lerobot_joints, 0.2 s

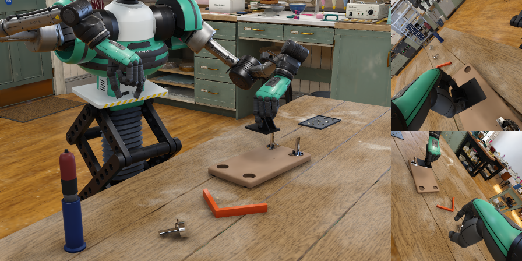R joints 124 83 -102 112 108 -66 -16, 469 -287 287, 0 1 -100, 71 70 1, 15, tips 15 26 124, 15 69 126, 6 43 74, -10 40 66, -22 39 59. L joints 51 29 -25 87 76 -98 -57, 524 148 138, 0 1 -100, -1 100 1, 16, tips 16 -25 124, 16 -66 125, 7 -45 62, -10 -43 56, -22 -42 51. Torso joints 232. Base. Camera 1528 -967 594, -73 61 -31, 65 76 -1
{"right_j1.pos": 123.6, "right_j2.pos": 82.6, "right_j3.pos": -101.6, "right_j4.pos": 112.0, "right_j5.pos": 108.3, "right_j6.pos": -65.5, "right_j7.pos": -15.8, "right_grip.pos": 16, "right_thumb_x.pos": 14.9, "right_thumb_y.pos": 25.7, "right_thumb_z.pos": 124.4, "right_index_x.pos": 15.4, "right_index_y.pos": 68.5, "right_index_z.pos": 125.7, "right_middle_x.pos": 6.4, "right_middle_y.pos": 43.5, "right_middle_z.pos": 73.8, "right_ring_x.pos": -9.6, "right_ring_y.pos": 40.5, "right_ring_z.pos": 65.8, "right_little_x.pos": -21.6, "right_little_y.pos": 39.1, "right_little_z.pos": 59.4, "left_j1.pos": 50.7, "left_j2.pos": 28.7, "left_j3.pos": -25.2, "left_j4.pos": 86.6, "left_j5.pos": 76.0, "left_j6.pos": -97.5, "left_j7.pos": -57.0, "left_grip.pos": 16, "left_thumb_x.pos": 15.6, "left_thumb_y.pos": -25.0, "left_thumb_z.pos": 124.2, "left_index_x.pos": 15.6, "left_index_y.pos": -66.2, "left_index_z.pos": 125.4, "left_middle_x.pos": 6.7, "left_middle_y.pos": -45.3, "left_middle_z.pos": 62.4, "left_ring_x.pos": -9.9, "left_ring_y.pos": -43.2, "left_ring_z.pos": 55.8, "left_little_x.pos": -21.9, "left_little_y.pos": -41.6, "left_little_z.pos": 51.1, "t1.pos": 232.0, "forward.pos": 0.0, "left.pos": 0.0, "turn_left.pos": 0.0}

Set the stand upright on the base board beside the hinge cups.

{"right_j1.pos": 123.6, "right_j2.pos": 82.6, "right_j3.pos": -101.6, "right_j4.pos": 112.0, "right_j5.pos": 108.3, "right_j6.pos": -65.5, "right_j7.pos": -15.8, "right_grip.pos": 16, "right_thumb_x.pos": 15.1, "right_thumb_y.pos": 25.7, "right_thumb_z.pos": 124.6, "right_index_x.pos": 15.4, "right_index_y.pos": 68.2, "right_index_z.pos": 125.6, "right_middle_x.pos": 6.4, "right_middle_y.pos": 43.5, "right_middle_z.pos": 74.0, "right_ring_x.pos": -9.6, "right_ring_y.pos": 40.5, "right_ring_z.pos": 65.9, "right_little_x.pos": -21.4, "right_little_y.pos": 39.1, "right_little_z.pos": 59.5, "left_j1.pos": 46.9, "left_j2.pos": 30.9, "left_j3.pos": -22.9, "left_j4.pos": 91.6, "left_j5.pos": 73.4, "left_j6.pos": -93.7, "left_j7.pos": -48.8, "left_grip.pos": 0, "left_thumb_x.pos": 16.1, "left_thumb_y.pos": -38.1, "left_thumb_z.pos": 121.1, "left_index_x.pos": 16.8, "left_index_y.pos": -53.8, "left_index_z.pos": 122.3, "left_middle_x.pos": 6.7, "left_middle_y.pos": -44.8, "left_middle_z.pos": 62.8, "left_ring_x.pos": -10.0, "left_ring_y.pos": -42.7, "left_ring_z.pos": 55.8, "left_little_x.pos": -21.2, "left_little_y.pos": -40.9, "left_little_z.pos": 51.3, "t1.pos": 232.0, "forward.pos": 0.0, "left.pos": -0.1, "turn_left.pos": 0.0}
